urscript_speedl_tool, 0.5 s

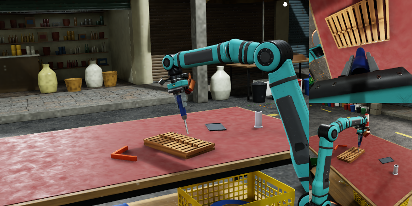R 120 345 1724, 15 96 -21, -60 26 76, 35. Base. Camera 532, -1 19 98, 100 5 0

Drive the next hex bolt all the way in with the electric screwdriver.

speedl(in_tool([-0.001, -0.031, 0.005, -0.37, 0.00, 0.00]), a=5)
rq_move(196)
set_base([0.000, 0.000, 0.000])
